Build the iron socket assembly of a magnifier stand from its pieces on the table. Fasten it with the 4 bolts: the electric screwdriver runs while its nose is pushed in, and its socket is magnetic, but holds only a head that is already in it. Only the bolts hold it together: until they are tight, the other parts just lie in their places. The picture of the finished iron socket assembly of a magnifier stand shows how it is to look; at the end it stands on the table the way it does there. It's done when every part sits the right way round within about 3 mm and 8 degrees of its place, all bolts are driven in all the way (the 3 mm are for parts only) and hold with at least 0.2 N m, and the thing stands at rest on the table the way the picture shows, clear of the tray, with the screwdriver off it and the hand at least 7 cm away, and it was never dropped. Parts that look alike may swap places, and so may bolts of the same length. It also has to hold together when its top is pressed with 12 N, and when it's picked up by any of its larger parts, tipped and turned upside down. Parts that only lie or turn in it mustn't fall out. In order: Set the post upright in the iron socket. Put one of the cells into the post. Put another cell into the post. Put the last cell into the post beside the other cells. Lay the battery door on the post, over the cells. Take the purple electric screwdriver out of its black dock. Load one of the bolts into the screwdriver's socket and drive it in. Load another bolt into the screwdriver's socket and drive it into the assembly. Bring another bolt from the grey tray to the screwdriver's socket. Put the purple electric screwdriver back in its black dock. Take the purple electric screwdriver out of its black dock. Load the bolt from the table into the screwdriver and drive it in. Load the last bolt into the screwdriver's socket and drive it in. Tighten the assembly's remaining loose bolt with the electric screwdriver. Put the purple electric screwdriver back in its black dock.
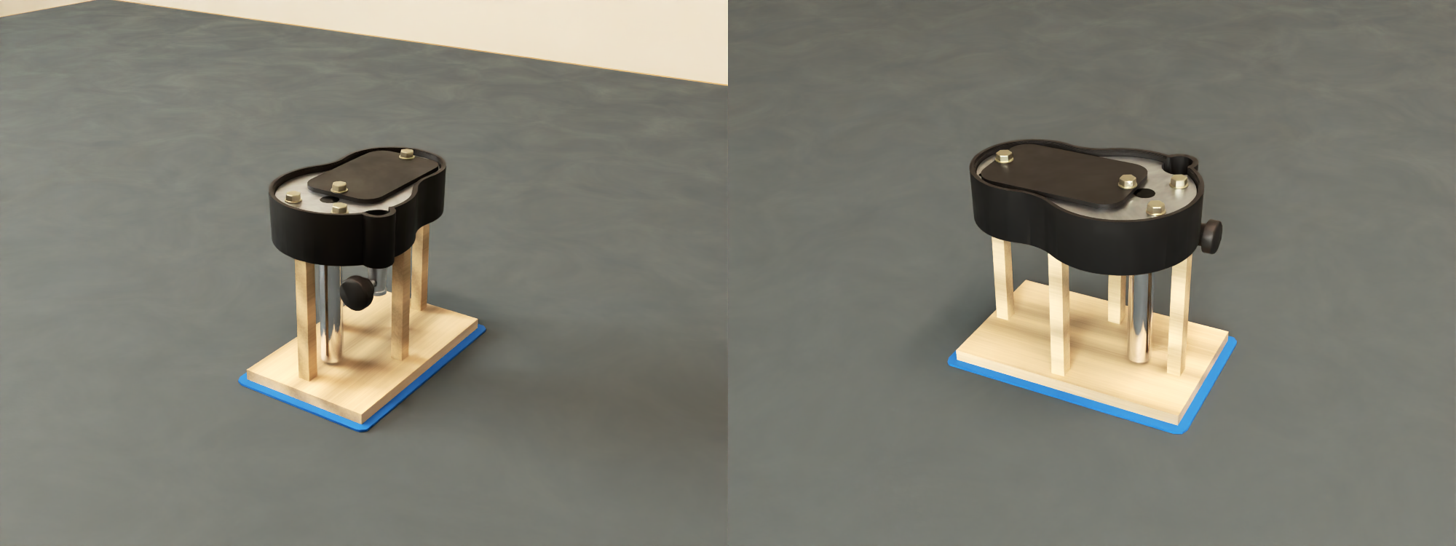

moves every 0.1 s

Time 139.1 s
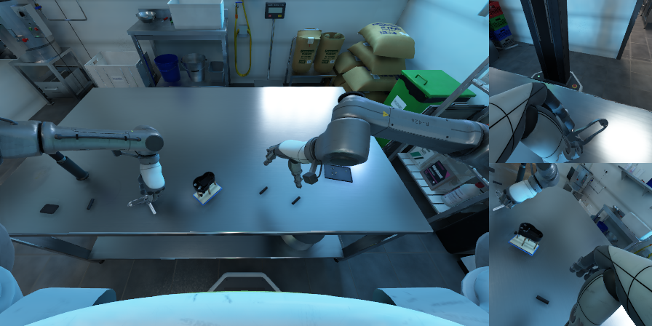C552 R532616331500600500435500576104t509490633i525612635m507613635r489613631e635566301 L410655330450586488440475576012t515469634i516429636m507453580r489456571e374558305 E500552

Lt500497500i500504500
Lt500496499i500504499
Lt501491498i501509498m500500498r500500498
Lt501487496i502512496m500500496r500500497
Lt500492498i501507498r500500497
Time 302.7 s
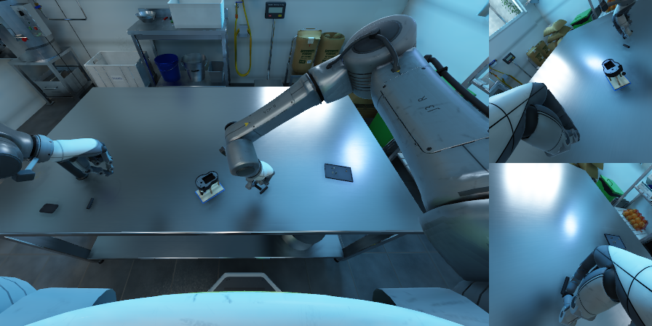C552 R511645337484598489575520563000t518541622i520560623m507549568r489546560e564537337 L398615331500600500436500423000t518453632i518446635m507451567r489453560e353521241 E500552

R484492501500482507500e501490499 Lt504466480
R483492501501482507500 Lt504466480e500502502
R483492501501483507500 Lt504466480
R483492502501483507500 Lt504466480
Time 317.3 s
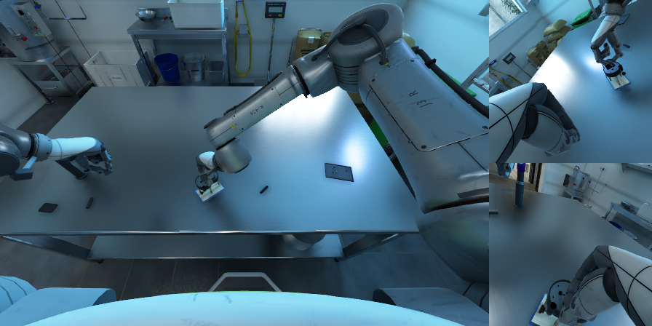C552 R467640340483598489440498580000t518542620i520558621m507547575r489544567e554532336 L398614331500600500436500423000t518453632i518446635m507451567r489453560e353521240 E500552

R498498497507499493500t500503500i501497500m500500497r500500497 Lt504466480
R500502498504499496500t500504499i501496499m500500497r500501497e483495497 Lt504466480
R501505498t500504499i500496499m500500497r500501497 Lt504466480
R501505499t500504499m500500497r500501497 Lt504466480
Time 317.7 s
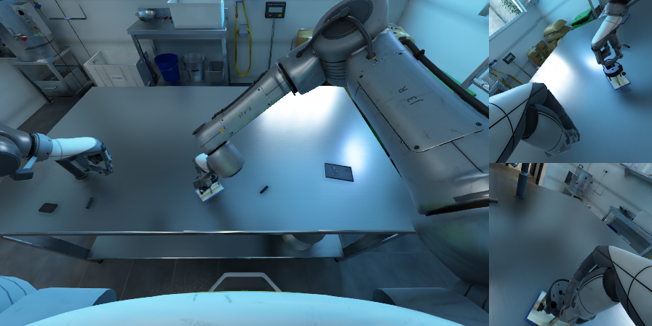C552 R467641340489599496439497579000t519543621i520556622m507547571r489545563e548530335 L398614331500600500436500423000t518453632i518446635m507451567r489453560e353521240 E500552

R501505499t500504499i500496499m500501498r500501498 Lt504466480
R501504500t500505499i501496498m500501498 Lt504466480
Rt500505499i501495498m500502499r500501499 Lt504466480
R502498499t500505498m500501499 Lt504466480
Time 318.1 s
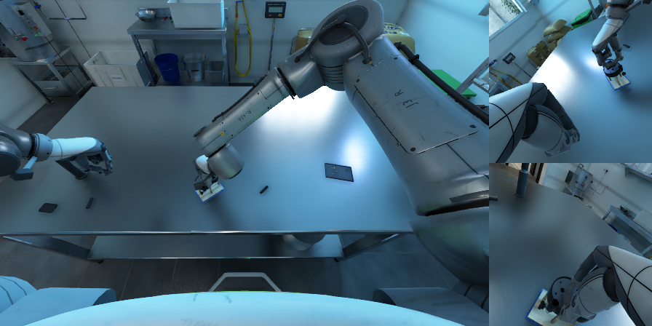C552 R467643340489599496439497579000t519544622i520556622m507548568r489546561e547532335 L398614331500600500436500423000t518453632i518446635m507451567r489453560e353521240 E500552

R503496499t500505498 Lt504466480
R503496501i501494498 Lt504466480
R503497502t500506498 Lt504466480
R503500502t500506498 Lt504466480
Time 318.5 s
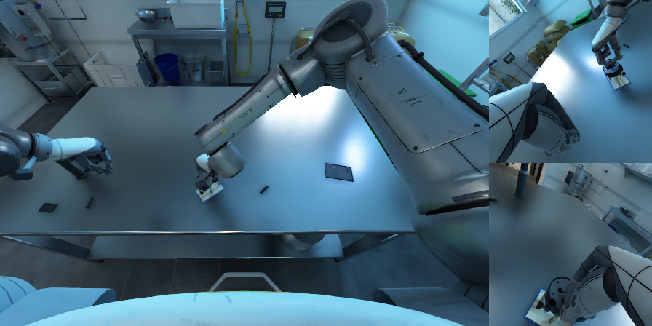C552 R468642340489599496439497579000t519544622i520555623m507549568r489546560e548530335 L398614331500600500436500423000t518453632i518446635m507451567r489453560e353521240 E500552

R503502501t501506498i501494497 Lt504466480
R503503500t501507498 Lt504466480
R502504499t501507498 Lt504466480
R501504499t501507498 Lt504466480
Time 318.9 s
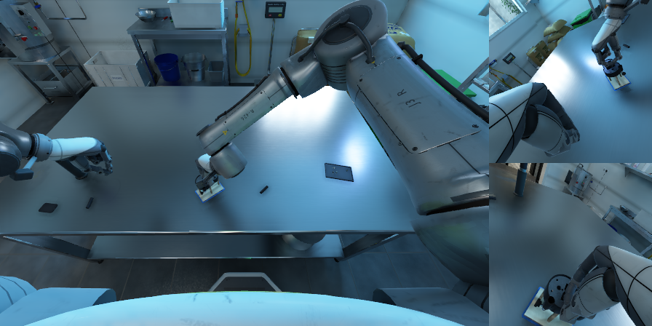C552 R468643341489599496439497579000t519544622i520555623m507549568r489546560e549532335 L398614331500600500436500423000t518453632i518446635m507451567r489453560e353521240 E500552

R501504499t501507498 Lt504466480
Rt501507498 Lt504466480
R501505499t500506498 Lt504466480
Rt500506498 Lt504466480
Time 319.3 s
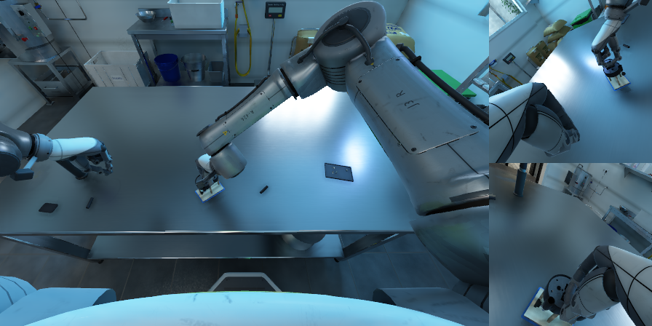C552 R468644342489599496439496579000t519544621i520556623m507549568r489546560e549532336 L398614331500600500436500423000t518453632i518446635m507451567r489453560e353521241 E500552

R502505498t500504499i500495498 Lt504466480
Ri500495498m500499502r500500502 Lt504466480
Rt500503500m500499503r500499503 Lt504466480
Rt500503500m500499503 Lt504466480
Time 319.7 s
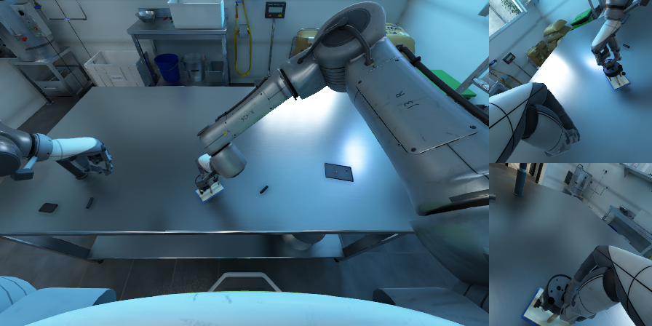C552 R468644342489599496439496579000t519545621i520556623m507548569r489546562e549533336 L398614331500600500436500423000t518453632i518446635m507451567r489453560e353521241 E500552

Rt500503500m500500502r500499502 Lt504466480
Rt500503500m500500502 Lt504466480
Rt500503500 Lt504466480
Rt500503500 Lt504466480
Rt500503500 Lt504466480
Rt500503500 Lt504466480
Rt500503500 Lt504466480
Rt500503500 Lt504466480
Rt500503500 Lt504466480
Rt500503500 Lt504466480
Rt500503500 Lt504466480
Rt500503500 Lt504466480
Rt500503500 Lt504466480
Rt500503500 Lt504466480
Rt500503500 Lt504466480
Rt500503500 Lt504466480
Rt500503500 Lt504466480
Rt500503500 Lt504466480
Rt500503500 Lt504466480
Rt500503500 Lt504466480
Rt500503500 Lt504466480
Rt500503500 Lt504466480
Rt500503500 Lt504466480
Rt500503500 Lt504466480
Rt500503500 Lt504466480
Rt500503500 Lt504466480
Rt500503500 Lt504466480
Rt500503500 Lt504466480
Rt500503500 Lt504466480
Rt500503500 Lt504466480
Rt500503500 Lt504466480
Rt500503500 Lt504466480
Rt500503500 Lt504466480
Rt500503500 Lt504466480
Rt500503500 Lt504466480
Rt500503500 Lt504466480
Rt500503500 Lt504466480
Rt500503500 Lt504466480
Rt500503500 Lt504466480
Rt500503500 Lt504466480
Rt500503500 Lt504466480
Rt500503500 Lt504466480
Rt500503500 Lt504466480
Rt500503500 Lt504466480
Rt500503500 Lt504466480
Rt500503500 Lt504466480
Rt500503500 Lt504466480
Rt500503500 Lt504466480
Rt500503500 Lt504466480
Rt500503500 Lt504466480
Rt500503500 Lt504466480
Rt500503500 Lt504466480
Rt500503500 Lt504466480
Rt500503500 Lt504466480
Rt500503500 Lt504466480
Rt500503500 Lt504466480
Rt500503500 Lt504466480
Rt500503500 Lt504466480
Rt500503500 Lt504466480
Rt500503500 Lt504466480
Rt500503500 Lt504466480
Rt500503500 Lt504466480
Rt500503500 Lt504466480
Rt500503500 Lt504466480
Rt500503500 Lt504466480
Rt500503500 Lt504466480
Rt500503500 Lt504466480
Rt500503500 Lt504466480
Rt500503500 Lt504466480
Rt500503500 Lt504466480
Rt500503500 Lt504466480
Rt500503500 Lt504466480
Rt500503500 Lt504466480
Rt500503500 Lt504466480
Rt500503500 Lt504466480
Rt500503500 Lt504466480
Rt500503500 Lt504466480
R502502498t500503500 Lt504466480
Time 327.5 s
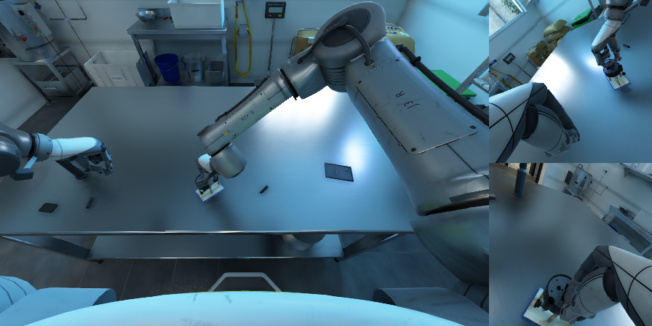C552 R468644342489599496439496579000t519545621i520556623m507547572r489545564e549532336 L398614331500600500436500423000t518453632i518446635m507451567r489453560e353521241 E500552

R502500498t500503500 Lt504466480
R502497498 Lt504466480
R502493498t500504499 Lt504466480
R502490498t500505498i501494497m500500499 Lt504466480
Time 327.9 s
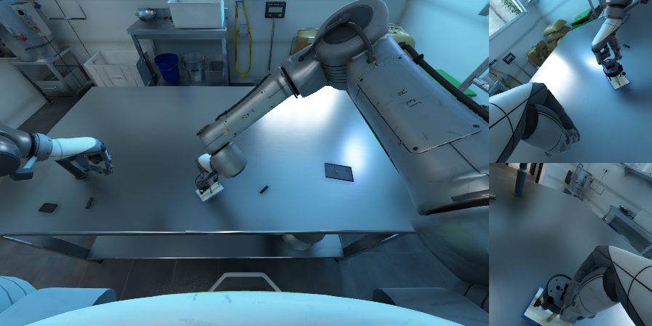C552 R468642341489599496439497579000t519544622i520556623m507547572r489545564e549531335 L398614331500600500436500423000t518453632i518446635m507451567r489453560e353521240 E500552

R501488498t500506498r500501499 Lt504466480
R500490498t500507498i501493497m500501498r500501498 Lt504466480
R500493498t500507498m500501498r500501498 Lt504466480
R500496499t500507497m500501498r500501498 Lt504466480
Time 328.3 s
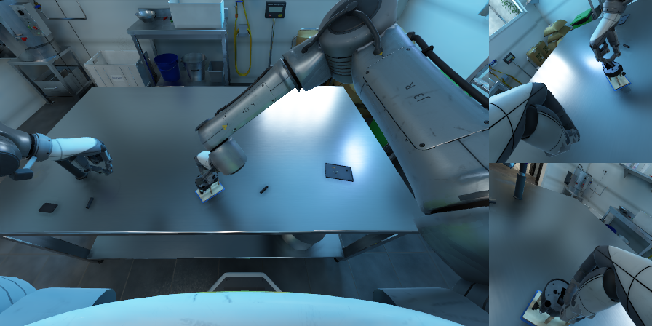C552 R468638341489599496439497579000t519544622i520556624m507548570r489546562e550528335 L398614331500600500436500423000t518453632i518446635m507451567r489453560e353521240 E500552

Rt501507497i502492496m500500498 Lt504466480
R501499499t501507497 Lt504466480
Rt501507497 Lt504466480
Rt501507497 Lt504466480
Rt501507497i500493496 Lt504466480
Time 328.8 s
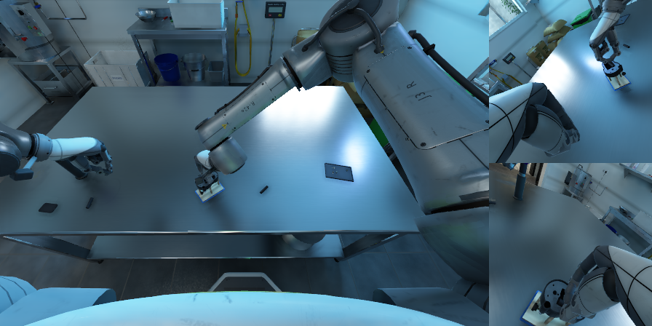C552 R468638341489599496439497579000t519544622i521555624m507548568r489547561e550527335 L398614331500600500436500423000t518453632i518446635m507451567r489453560e353521240 E500552

Rt501507497 Lt504466480
Rt501507497r500500499 Lt504466480
Rt501507497 Lt504466480
Rt501507497 Lt504466480
Rt501508497 Lt504466480
Rt501508497 Lt504466480
Rt501508497 Lt504466480
Rt501508497 Lt504466480
Rt501508497 Lt504466480
Rt501508497 Lt504466480
Rt501508497 Lt504466480
Rt501508497 Lt504466480
Rt501508497 Lt504466480
Rt501508497 Lt504466480
Rt501508497 Lt504466480
Rt501508497 Lt504466480
Rt501508497 Lt504466480
Rt501508497 Lt504466480
Rt501508497 Lt504466480
Rt501508497 Lt504466480
Rt501508497 Lt504466480
Rt501508497 Lt504466480
Rt501508497 Lt504466480
Rt501508497 Lt504466480
Rt501508497 Lt504466480
Rt501508497 Lt504466480
Rt501508497 Lt504466480
Rt501508497 Lt504466480
Rt501508497 Lt504466480
Rt501508497 Lt504466480
Rt501508497 Lt504466480
Rt501508497 Lt504466480
Rt501508497 Lt504466480
Rt501508497 Lt504466480
Rt501508497 Lt504466480
Rt501508497 Lt504466480
Rt501508497 Lt504466480
Rt501508497 Lt504466480
Rt501508497 Lt504466480
Rt501508497 Lt504466480
Rt501508497 Lt504466480
Rt501508497 Lt504466480
Rt501508497 Lt504466480
Rt501508497 Lt504466480
Rt501508497 Lt504466480
Rt501508497 Lt504466480
Rt501508497 Lt504466480
Rt501508497 Lt504466480
Rt501508497 Lt504466480
Rt501508497 Lt504466480
Rt501508497 Lt504466480
Rt501508497 Lt504466480
Rt501508497 Lt504466480
Rt501508497 Lt504466480
Rt501508497 Lt504466480
Rt501508497 Lt504466480
Rt501508497 Lt504466480
Rt501508497 Lt504466480
Rt501508497 Lt504466480
Rt501508497 Lt504466480
Rt501508497 Lt504466480
Rt501508497 Lt504466480
Rt501508497 Lt504466480
Rt501508497 Lt504466480
Rt501508497 Lt504466480
Rt501508497 Lt504466480
Rt501508497 Lt504466480
Rt501508497 Lt504466480
Rt501508497 Lt504466480
Rt501508497 Lt504466480
Rt501508497 Lt504466480
Rt501508497 Lt504466480
Rt501508497 Lt504466480
Rt501508497 Lt504466480
Rt501508497 Lt504466480
Rt501508497 Lt504466480
Rt501508497 Lt504466480
Rt501508497 Lt504466480
Rt501508497 Lt504466480
Rt501508497 Lt504466480
Rt501508497 Lt504466480
Rt501508497 Lt504466480
Rt501508497 Lt504466480
Rt501508497 Lt504466480
Rt501508497 Lt504466480
Rt501508497 Lt504466480
Rt501508497 Lt504466480
R502500500t501508497 Lt504466480
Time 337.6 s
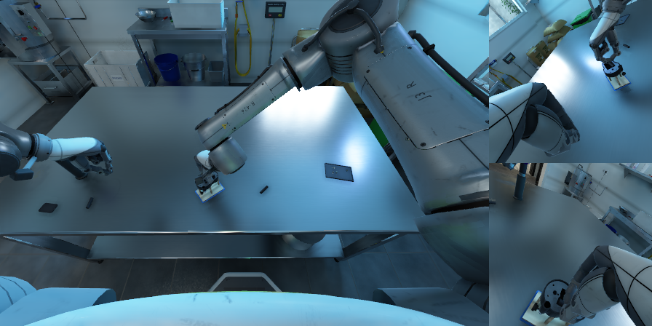C552 R468638341489599496439497579000t519544622i520555624m507548568r489547560e550527335 L398614331500600500436500423000t518453632i518446635m507451567r489453560e353521240 E500552

R503502501t501508497 Lt504466480
R504504502t501508497 Lt504466480
R506506503t501508497 Lt504466480
R506507503500500499500t501508497 Lt504466480
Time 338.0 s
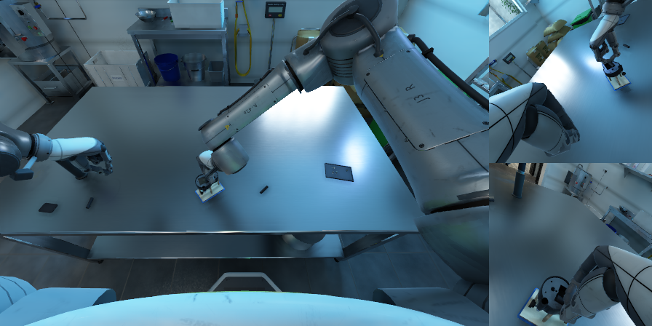C552 R470641342489599496439497579000t519544622i520555624m507548568r489547560e551529335 L398614331500600500436500423000t518453632i518446635m507451567r489453560e353521240 E500552

R505507502t501508497 Lt504466480
R503505501500500500500t501508497 Lt504466480
R502504500t501508497 Lt504466480
R502503499t501508497 Lt504466480
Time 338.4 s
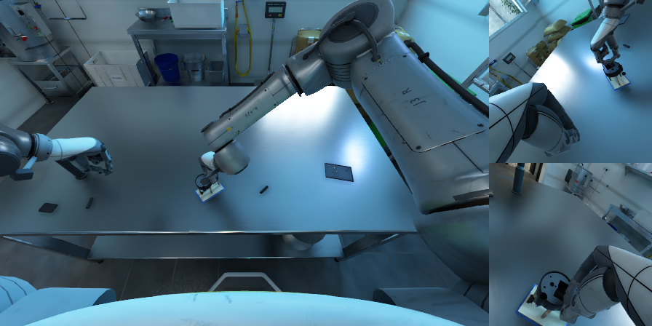C552 R471643343490599495439498579000t519544622i520555624m507548568r489547560e551531336 L398614331500600500436500423000t518453632i518446635m507451567r489453560e353521240 E500552

R501502498t501508497 Lt504466480
R501501498t501508497 Lt504466480
R501501498t501508497 Lt504466480
R501501498t501508497 Lt504466480
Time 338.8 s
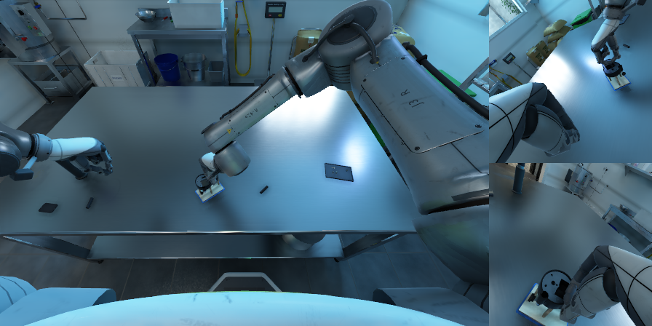C552 R471644343490599495439497579000t519544622i520555623m507548568r489547560e551532336 L398614331500600500436500423000t518453632i518446635m507451567r489453560e353521240 E500552

Rt501508497 Lt504466480
R502501498t501508497 Lt504466480
Rt501508497 Lt504466480
R502501497t501508497 Lt504466480
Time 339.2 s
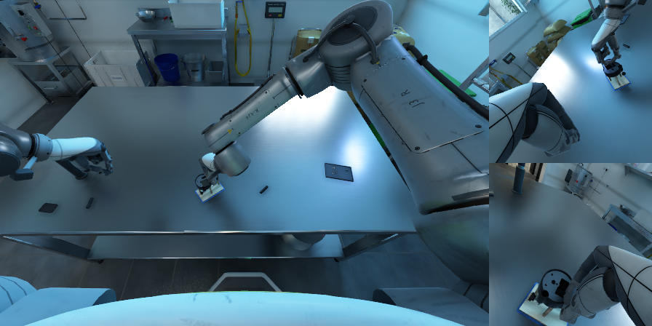C552 R471644343490599495439497579000t519544622i520555623m507548568r489547560e551532336 L398614331500600500436500423000t518453632i518446635m507451567r489453560e353521240 E500552

R502501497t501508497 Lt504466480
Rt501508497 Lt504466480
R502500498t500507498 Lt504466480
R501498498 Lt504466480
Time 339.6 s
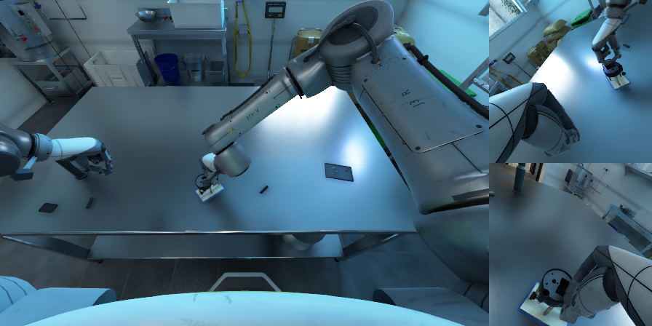C552 R471644342490599495439497579000t519544622i520555623m507548568r489547560e552532336 L398614331500600500436500423000t518453632i518446635m507451567r489453560e353521240 E500552

R499496498t501507497 Lt504466480
R497494498t501508497 Lt504466480
R495493496t501508497 Lt504466480
R493494495t501508497 Lt504466480
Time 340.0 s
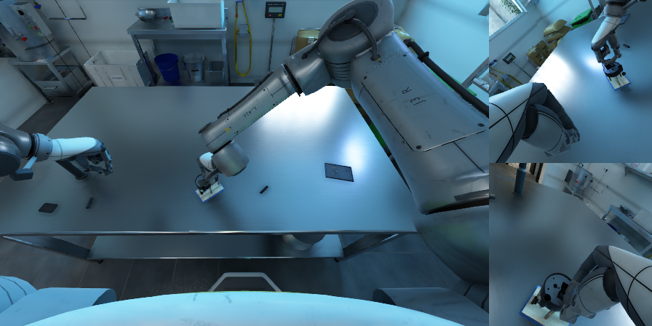C552 R469642341490599495439497579000t519544622i520555623m507548568r489547560e550530335 L398614331500600500436500423000t518453632i518446635m507451567r489453560e353521240 E500552

R492496493t501507497 Lt504466480
R492499493t501507497 Lt504466480
R493502493t501507497 Lt504466480
R496504495t501507497 Lt504466480
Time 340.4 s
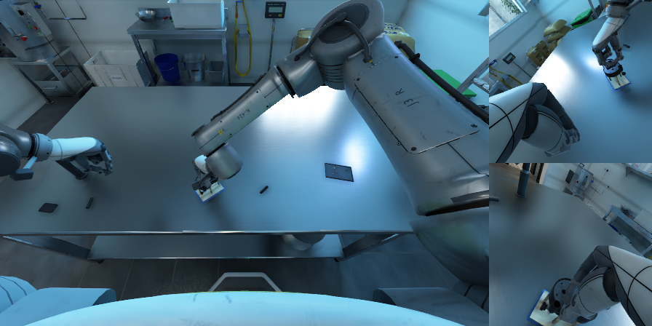C552 R466642339490599495439498579000t519544622i520555623m507548568r489547560e547531335 L398614331500600500436500423000t518453632i518446635m507451567r489453560e353521240 E500552

R499504497t501507497 Lt504466480
R501503499t501507497 Lt504466480
R502502500t501507497 Lt504466480
R502501501t501507497 Lt504466480
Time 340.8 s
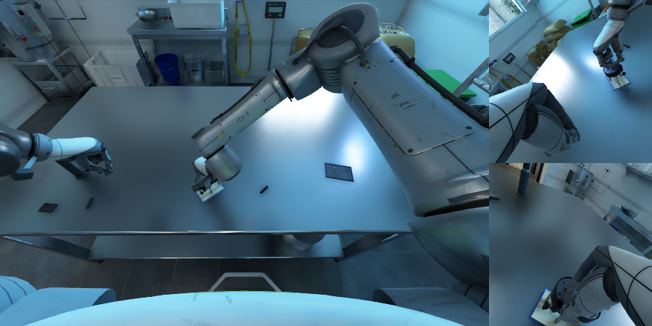C552 R466643339490599495439497579000t519544622i520555623m507548568r489547560e547533335 L398614331500600500436500423000t518453632i518446635m507451567r489453560e353521240 E500552

R503500501t501507497 Lt504466480
Rt501507497 Lt504466480
R503499499t501507497 Lt504466480
R502499500t501507497 Lt504466480
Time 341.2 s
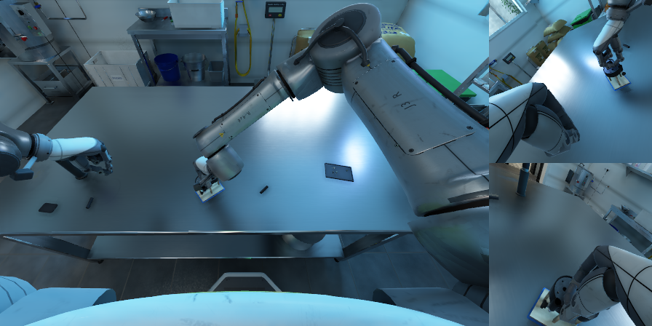C552 R467644339490599495439497579000t519544622i520555623m507548568r489547560e547533335 L398614331500600500436500423000t518453632i518446635m507451567r489453560e353521240 E500552

R502499500t501507497 Lt504466480
Rt501507497 Lt504466480
Rt501507497 Lt504466480
R501498499t501507498 Lt504466480
R501496499t501507498 Lt504466480
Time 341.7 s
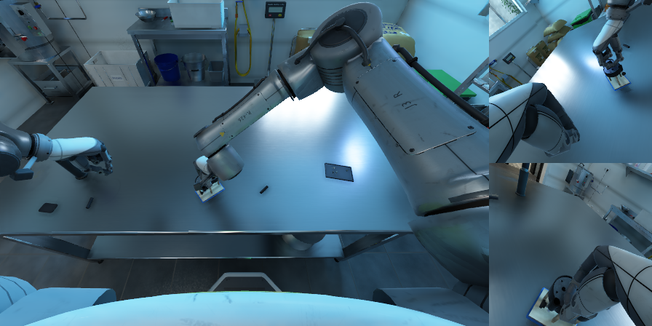C552 R467643339490599495439497579000t519544622i520555623m507548568r489547560e548533335 L398614331500600500436500423000t518453632i518446635m507451567r489453560e353521240 E500552

R502493499 Lt504466480
R503491500t501508497 Lt504466480
R504491501t501508497 Lt504466480
R505491502t501508497 Lt504466480
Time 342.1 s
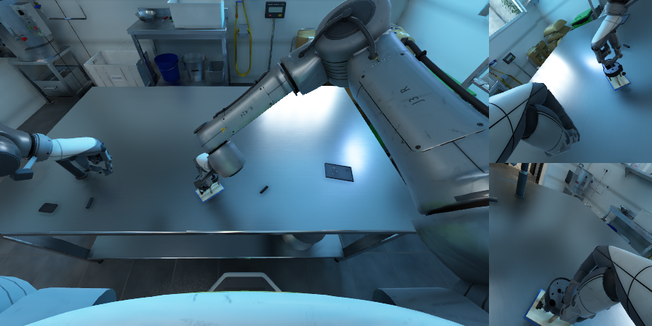C552 R468640340490599495439497579000t519544622i520555623m507548568r489547560e549530335 L398614331500600500436500423000t518453632i518446635m507451567r489453560e353521240 E500552

R504493502t501507497 Lt504466480
R503497501t501507497 Lt504466480
Rt501507497 Lt504466480
Rt501507497 Lt504466480
Rt501507497 Lt504466480
Rt501507497 Lt504466480
Rt501507497 Lt504466480
Rt501507497 Lt504466480
Rt501507497 Lt504466480
Rt501507497 Lt504466480
Rt501507497 Lt504466480
Rt501507497 Lt504466480
Rt501507497 Lt504466480
Rt501507497 Lt504466480
Rt501507498 Lt504466480
Rt501507498 Lt504466480
Lt504466480
Rt501508497 Lt504466480
